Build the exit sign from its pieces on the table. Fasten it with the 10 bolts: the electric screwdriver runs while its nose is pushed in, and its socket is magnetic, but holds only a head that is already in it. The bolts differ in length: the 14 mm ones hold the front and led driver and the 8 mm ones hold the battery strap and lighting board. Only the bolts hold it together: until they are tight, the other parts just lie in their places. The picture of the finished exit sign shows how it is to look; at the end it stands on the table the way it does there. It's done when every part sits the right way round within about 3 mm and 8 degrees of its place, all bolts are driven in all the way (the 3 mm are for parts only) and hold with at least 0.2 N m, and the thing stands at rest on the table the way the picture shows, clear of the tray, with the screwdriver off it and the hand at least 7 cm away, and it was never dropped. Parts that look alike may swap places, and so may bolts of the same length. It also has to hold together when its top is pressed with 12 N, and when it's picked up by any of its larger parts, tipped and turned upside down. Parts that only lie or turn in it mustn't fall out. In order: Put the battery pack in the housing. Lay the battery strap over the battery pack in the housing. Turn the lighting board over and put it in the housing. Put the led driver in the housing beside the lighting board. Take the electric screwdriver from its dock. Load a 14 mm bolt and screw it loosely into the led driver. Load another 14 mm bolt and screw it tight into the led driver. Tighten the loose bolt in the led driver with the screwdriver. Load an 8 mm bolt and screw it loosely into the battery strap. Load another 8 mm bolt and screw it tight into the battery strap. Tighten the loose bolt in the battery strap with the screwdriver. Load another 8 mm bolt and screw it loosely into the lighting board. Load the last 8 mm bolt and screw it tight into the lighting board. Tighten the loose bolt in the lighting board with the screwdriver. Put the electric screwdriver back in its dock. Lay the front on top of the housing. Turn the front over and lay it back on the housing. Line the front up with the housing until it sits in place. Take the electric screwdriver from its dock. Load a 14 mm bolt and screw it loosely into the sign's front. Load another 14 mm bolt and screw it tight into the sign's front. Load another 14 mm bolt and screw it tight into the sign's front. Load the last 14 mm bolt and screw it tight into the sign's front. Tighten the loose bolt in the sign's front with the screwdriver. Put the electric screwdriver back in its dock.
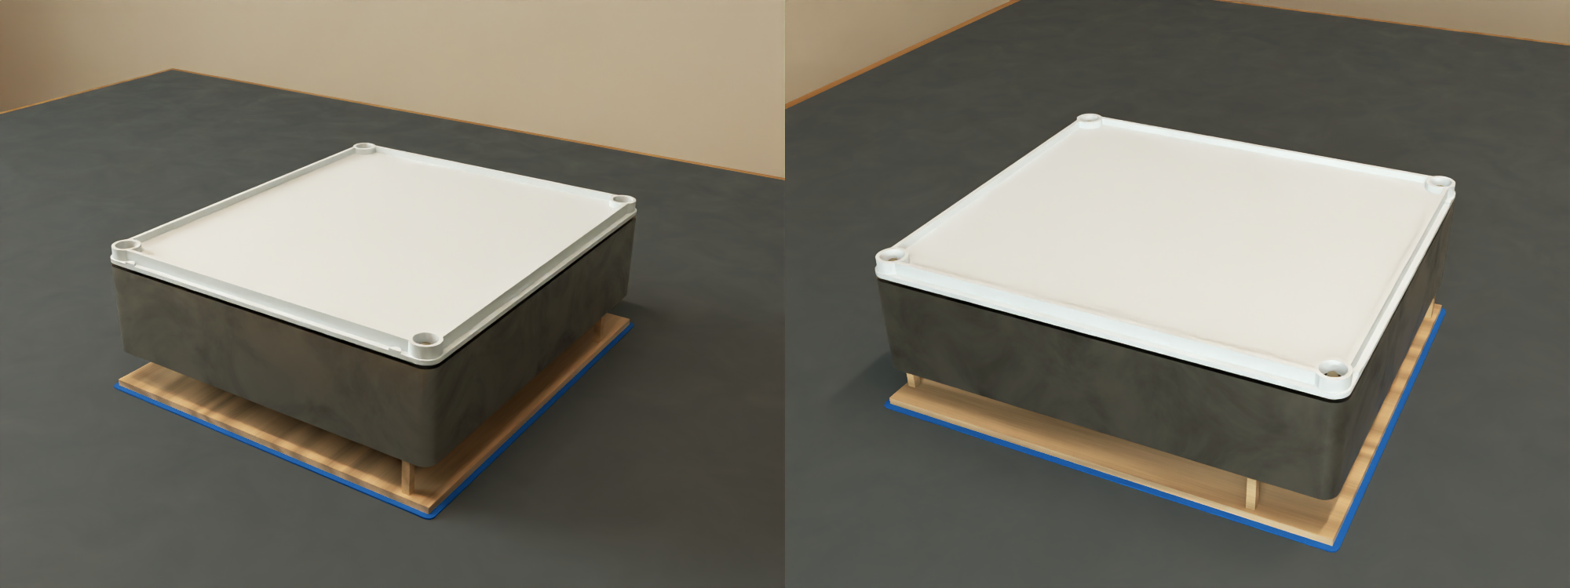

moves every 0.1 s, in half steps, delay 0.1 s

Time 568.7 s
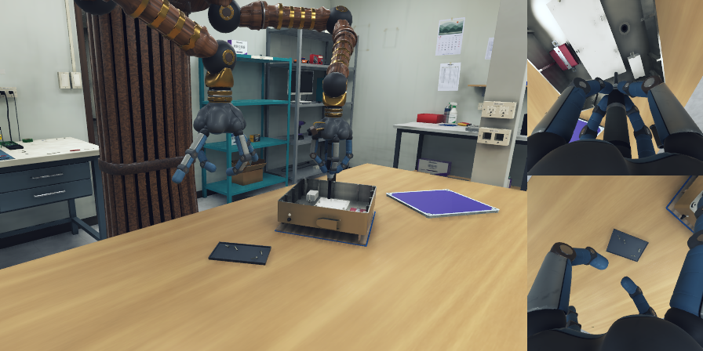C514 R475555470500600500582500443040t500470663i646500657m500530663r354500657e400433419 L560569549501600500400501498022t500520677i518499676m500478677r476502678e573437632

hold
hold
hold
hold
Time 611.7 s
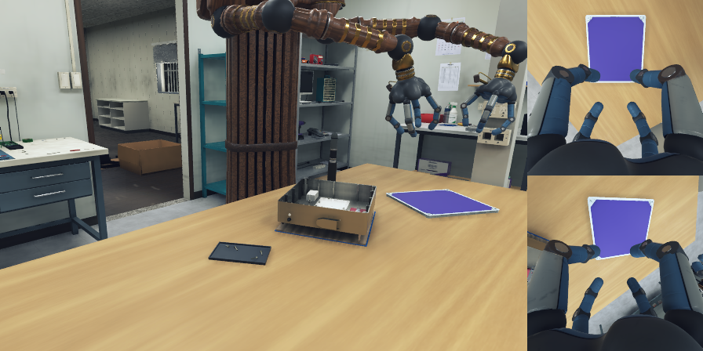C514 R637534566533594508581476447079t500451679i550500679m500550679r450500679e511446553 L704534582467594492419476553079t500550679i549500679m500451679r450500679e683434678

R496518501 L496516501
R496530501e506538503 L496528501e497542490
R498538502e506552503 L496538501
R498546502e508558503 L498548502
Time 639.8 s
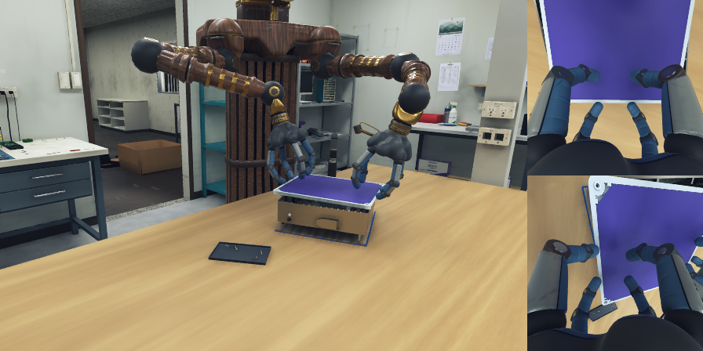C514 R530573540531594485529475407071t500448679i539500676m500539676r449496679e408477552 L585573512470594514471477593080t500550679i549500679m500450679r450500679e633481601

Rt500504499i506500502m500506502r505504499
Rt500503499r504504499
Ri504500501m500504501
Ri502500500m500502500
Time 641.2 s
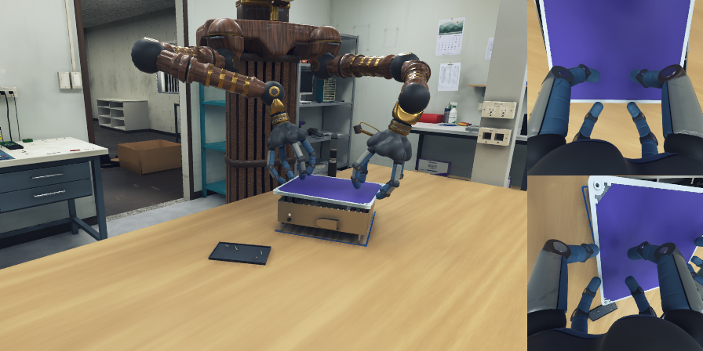C514 R530573540531594485529475407077t500447679i544500678m500544678r449495679e408477552 L585573512470594514471477593080t500550679i549500679m500451679r451500679e633481601

R503502494m500501500r504505499 L490504503
R503502494t500506498i498500499m500498499r507505498 L492506503500498502500
R503502496498500498500t500509498i493500498m500493498r511505497 L492506503
R504502497t500511498i491500498m500491498r514505497 L491504505
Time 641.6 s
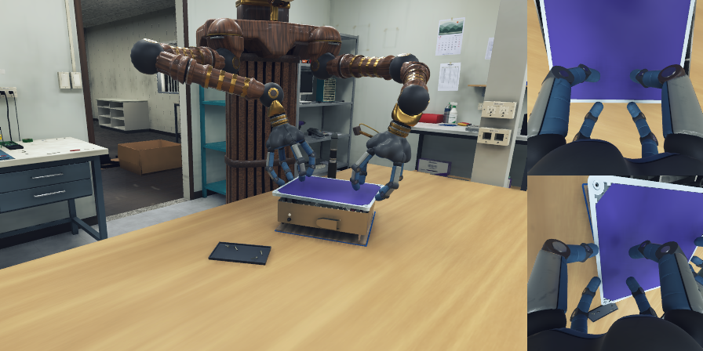C514 R529574539531594485529475407079t500447679i547500678m500546678r448495679e407478552 L584575512470594514471477593079t500550679i549500679m500451679r451500679e633482601

R506502499t500511497i492500498 L491504505
R508502499t500508498i497500500m500498500r512504497 L491504505m501508498
R508504499t500505499i503500501m500503501r508503498 L491506505m501507498
Rt500503500i506500502m500506502r506503499 L489506507502500502500r511504497
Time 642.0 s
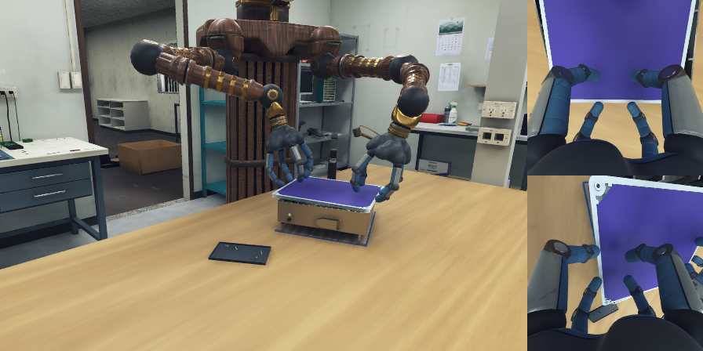C514 R529575539531594485529475407068t500450678i538500676m500538676r450497679e407479552 L584576511470595513471478593078t500550679i549500679m500452679r451501678e632483600

R510504499t500502500i507500502m500506502r504503500 L489506507
Rt500501500i506500501m500505501r503503500 Lm500505499r510503498
R508504499i504500501m500504501
Rt500501500r503503500 Lm500504499r509503498
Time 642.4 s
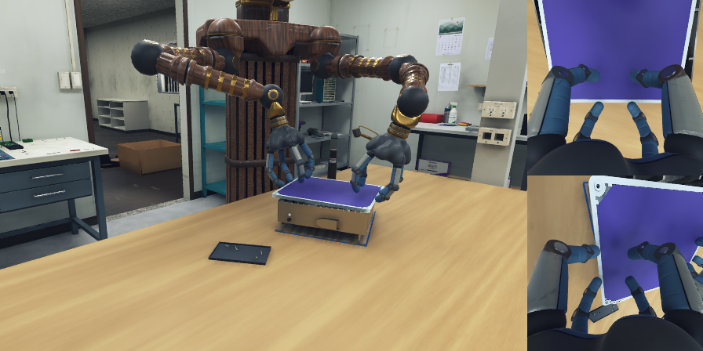C514 R529575539530594485529476407075t500450679i545500678m500544678r449497679e408479552 L585576511471595513471478593078t500550679i549500679m500453678r452501678e632483600

Ri502500500m500502500r502503500
Rm500502500 Lm501503500r509502499
R508508499i501500500 Lt500502500i502500500m501501500r506502499
Rt500500501i502500500m500502500r502503500 L491506507m501500500
R506508499t500499500i503500500m500503500r500503500 L493508505i502500500m501499500r505502499
R504508501i504500501m500504501 L496508503
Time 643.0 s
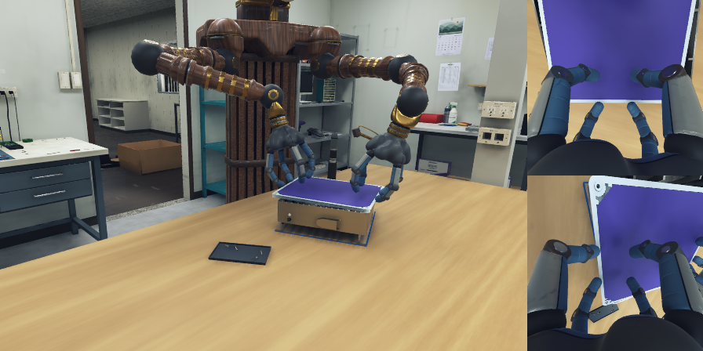C514 R529575539530594485529476407078t500450678i548500678m500548678r449498678e408479552 L584576511471595514471478593080t500551679i551500679m500452678r451500678e631483600

R500508502r499503501 L498508502m501498501r504502500
R497506504t500498501m500502500 L500508502r503502500
R497506504 L499506504m500497501r501501501
R497504504r498502501 L501504504r500500501
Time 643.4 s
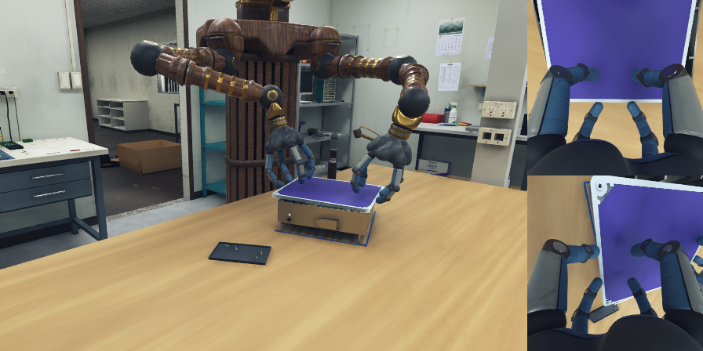C514 R528576540531594485529475407082t500449678i551500679m500551679r449499678e407480553 L585576511471595514471477593082t500551679i551500679m501450679r453502677e631484600

R497502506t500496501i503500500m500503500r496502500 L502502502t500502500i502500500m499497500r497500501
R497500506t500491500i509500500m500509500r490502500 L504498501t500508500i508500500m499492500r490500501
R495498505i509500500r491500500 L506496499t500509500i509500500m500491500r486500501
R495496505r495499500 L508496499r488499500
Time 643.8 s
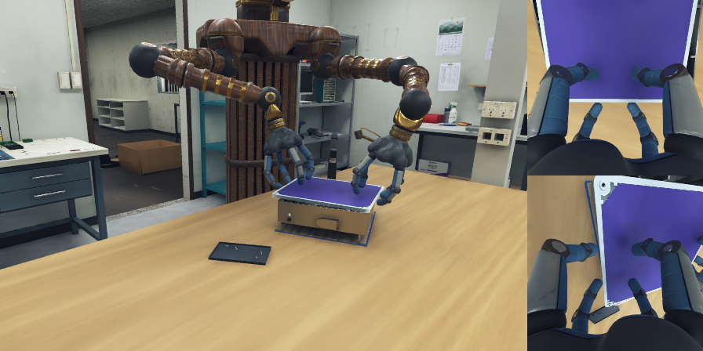C514 R528577540532593484529475408091t500444679i554500679m500554679r444501679e405481553 L585577511470594514471477593088t500554679i554500679m500447679r450501679e631485600

R495496505t500499500 L506496501r494499500
R496494503 L506492501
R496488503 L506488501m500499500
R499474506 L504474503
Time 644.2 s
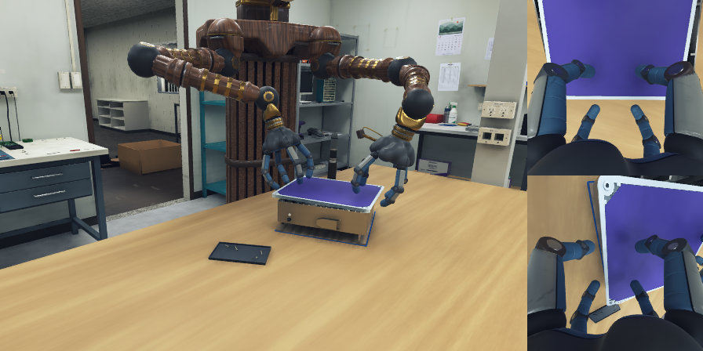C514 R526576540532593484528474408102t500439679i561500679m500560679r439500679e404480554 L587576510470594514471477593101t500561679i561500679m500440679r439500679e631484600

R501462506e502472498 L501460504e497480496
R501458504 L501456504
R502462502 L501462504
R502478502 L501476504
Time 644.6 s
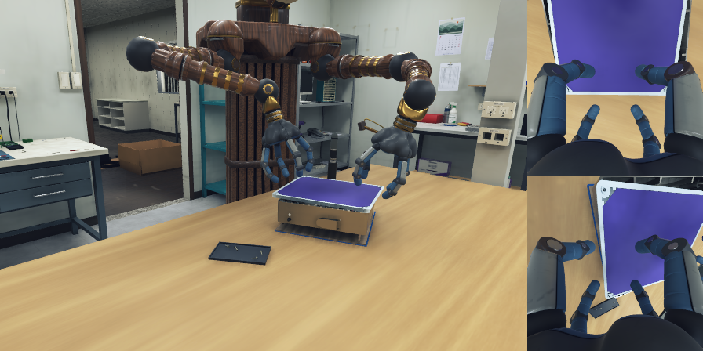C514 R526569541532593484528474408102t500439679i561500679m500560679r439500679e403475555 L587569510470594514471477593102t500561679i561500679m500439679r439500679e632480600

R502494502
L500500502
hold
hold
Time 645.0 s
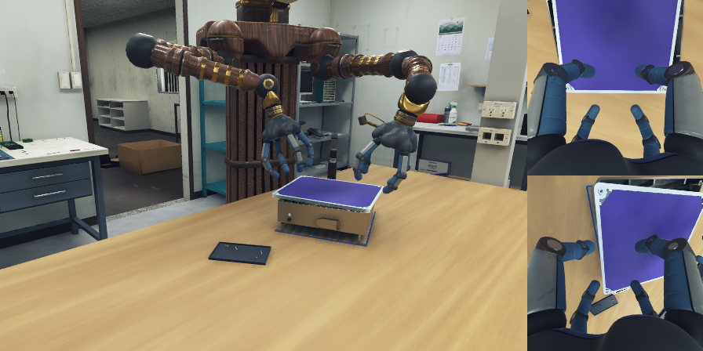C514 R526567541532593484528474408102t500439679i561500679m500560679r439500679e403474555 L587567510470594514471477593102t500561679i561500679m500439679r439500679e633479601

hold
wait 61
Lt500501500i502500500m500499500r499500500
Lt500510502i514500502m500490502r486500502
Lt500526504i540500502m500473504r460500502
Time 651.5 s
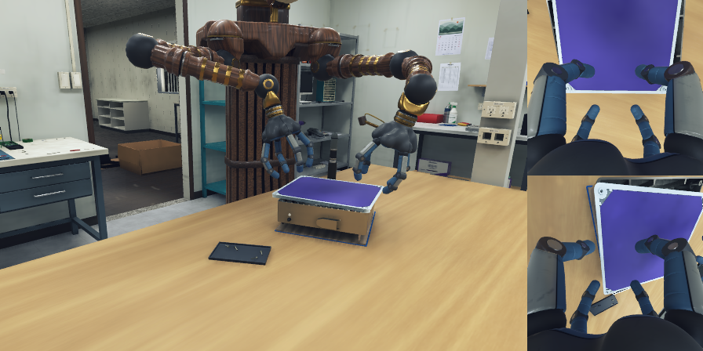C514 R526567541532593484528474408102t500439679i561500679m500560679r439500679e403474555 L587567510470594514471477593103t500561679i562500679m500439679r438500679e633479601

Lt500539502i562500492m500465502r438500492
Lt500534498i560500483m500464498r440500483
Lt500521497i539500483m500475496
Lt500512497i521500487r479500487
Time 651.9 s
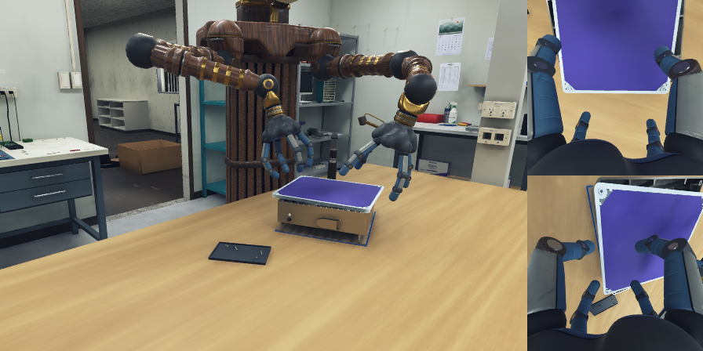C514 R526567541532593484528474408102t500439679i561500679m500560679r439500679e403474555 L587567510470594514471477593184t500602681i627500671m500399681r373500671e633479601

Lt500507498i513500491r487500491
Li510500492r490500492
Lt500499500
Rt500495501i509500502m500505501r491500502 Lt500499500
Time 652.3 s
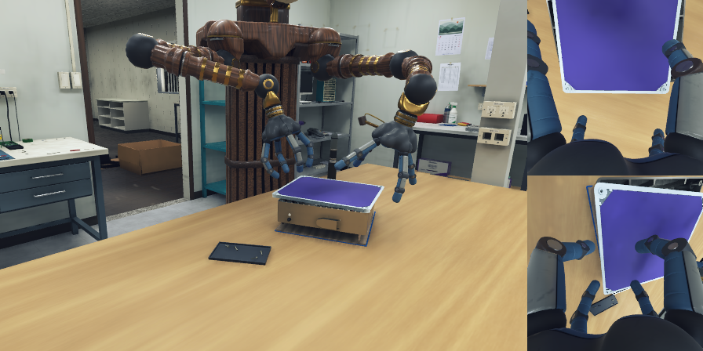C514 R526567541532593484528474408102t500439679i561500679m500560679r439500679e403474555 L587567510470594514471477593196t500611679i645500659m500391679r356500659e633479601

Rt500481504i536500502m500520504r464500502
Rt500464503i563500492m500533503r437500492
Rt500460499i561500486m500536500r439500486
Rt500474497i547500479m500531496r456500481
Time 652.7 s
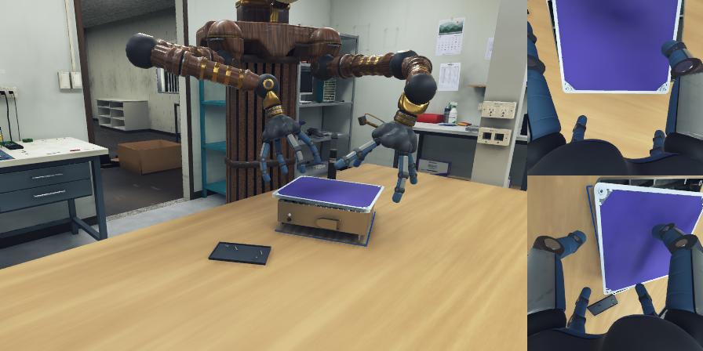C514 R526567541532593484528474408154t500412683i607500679m500585683r393500679e403474555 L587567510470594514471477593196t500610679i646500657m500391679r354500658e633479601

Rt500485496i524500486r476500486
Rt500492498i515500489r484500488
hold
Rt500500499
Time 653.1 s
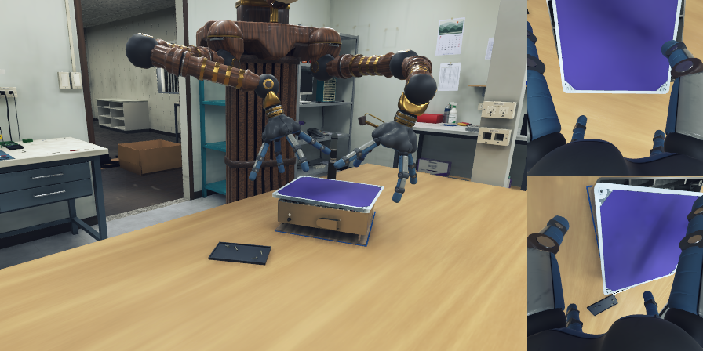C514 R526567541532593484528474408195t500389679i644500660m500609679r357500660e403474555 L587567510470594514471477593196t500610679i646500657m500391679r354500658e633479601

Rt500502500i502500498
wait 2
R500498502t500504500m500497500 L501498504t500497500m500502500
R498496500504502497500t500509500i502500498m500491500 L505500507501496504500t500491500m500508500
R495494495509508491500t500512500m500488500 L509502509505492509500t500488500m500511500
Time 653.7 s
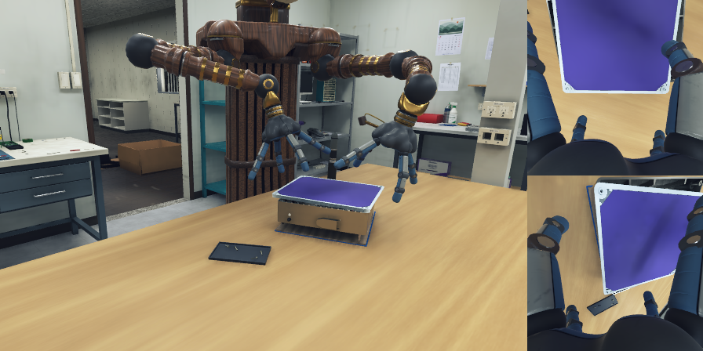C514 R526567541532593484529474408195t500391679i644500659m500609679r356500659e403474555 L587567510470594514471477593196t500609679i646500657m500391679r354500658e633479601

R488492486516516484500t500510500m500489500 L516506516512486516500t500489500m500511500
R481494479525522479500t500508500m500489500 L521508521515480520500t500492500m500510499
R477494477529524476500t500506500m500489500 L525510525519476525500t500494500m500510500
R477496479530526472500t500505500m500489500e446556545 L525508527519476527500t500495500m500511500
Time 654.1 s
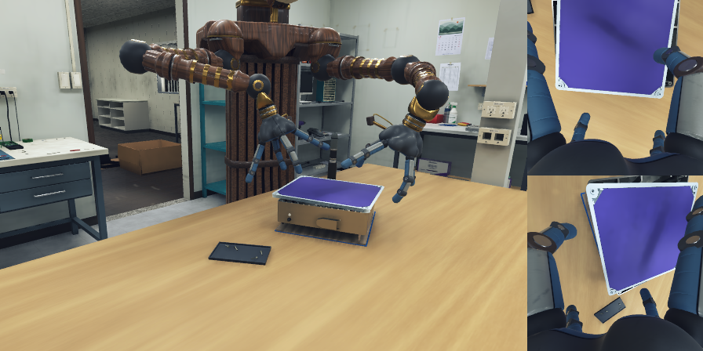C514 R524566538540591492516484402170t500405679i643500660m500594679r355500659e394479560 L590568513458589518464466587170t500595679i646500657m500405679r354500658e636484603

R477498479530526472500t500506500m500489500 L526512530518476529500t500494500m500512500
R477500479530526474500t500507500m500488500 L526512530520476529500t500493500m500511500
R479502479532524474500t500508500m500488500 L526514530521476527500t500492500m500511500
R477502479534524474500t500508500m500488500 L525512527519476527500t500492500m500512500
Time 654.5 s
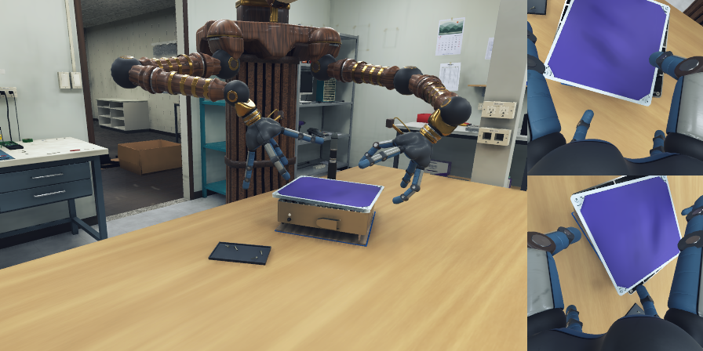C514 R519565533558582503495507400148t500413679i643500660m500580679r355500659e383492571 L595570519437575520458446573149t500587679i646500657m500419679r354500658e641494608

R477502479534524474500t500508500m500488500 L525512527519474527500t500492500m500512500e510546519
R479502479535522476500t500508500m500488500 L524512529521474527500t500492500m500512500
R479502479537520477500t500508500m500488500 L524512529521476527500t500492500m500512500
R479502477539518479500t500508500m500488500 L527514528518476529500t500492500m500512500e506566529
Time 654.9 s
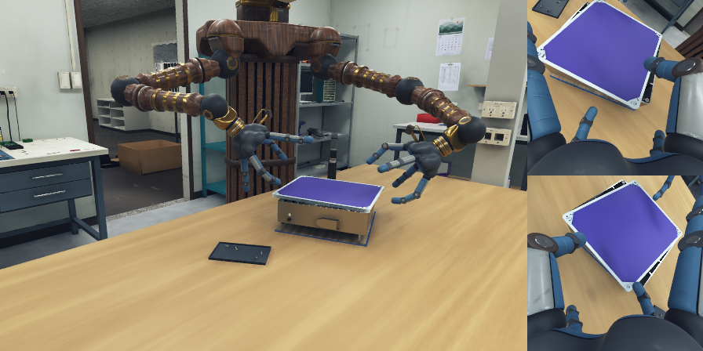C514 R514565528573567511481536408123t500423679i643500660m500566679r355500659e377508581 L599572524420558516458428555125t500577679i646500657m500433679r354500658e645504614

R479502475539516479500t500510500m500488500 L527512528518476529500t500491500m500512500
R479500475541516479500t500512500m500488500e515550510 L526512530519476527500t500489500m500513500e505564535
R479498479541514481500t500512500m500487500 L524512529519476527500t500488500m500513500
R478500481543510481500t500512500m500487500 L522512531518476529500t500488500m500513500e502570547
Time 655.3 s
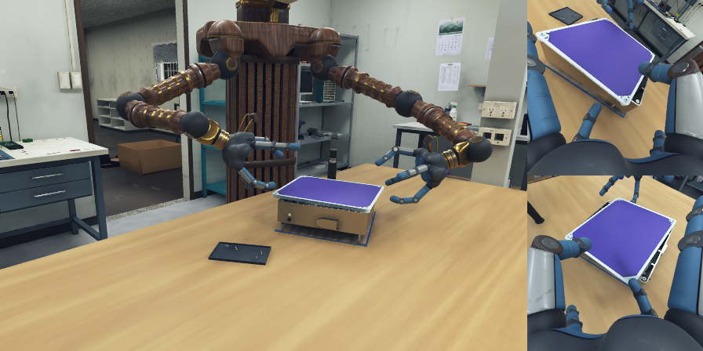C514 R510565522585549519478565427097t500435679i643500660m500552679r355500659e379521586 L605574529408538506466413536099t500566679i646500657m500447679r354500658e649517624

R481502479543508481500t500512500m500494500 L522512531518476529500t500488500m500507500
R481504477543508481500t500513500m500494500 L524514531521474527500t500487500m500506500e501566555
R479506479545508482500t500513500 L522512531521474527500t500487500m500504500e494570560
R479508479545506482500m500499500e539548495 L518514531519476527500t500488500
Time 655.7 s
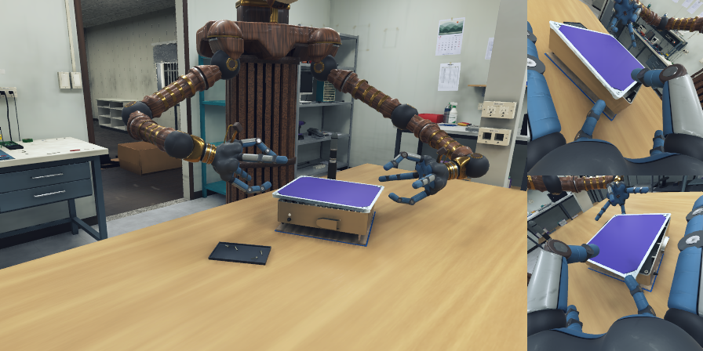C514 R505565517592530525484588455071t500451679i643500660m500541679r355500659e383530587 L609577535402519492480403516072t500550679i646500657m500459679r354500658e652532637

R481514479543506483500t500506498i501500499m500489496r500499500e550566501 L509518525515478524500t500494498i498500502m500512496r502500502
R485522480538506485500t500513494i498500502m500478490r504500503e558572506 L502520518514482520500t500487494i493500506m500522490r506500505e481554540
R490536487532504486500t500515493i494500505m500475489r508500506e556564505 L494516511508488513500t500498500i500501500m500499500r499500500
R495552493524502489500t500509496i492500506m500486494r510500508e556558503 L491512507503494508500t500501502i502500498e479528507
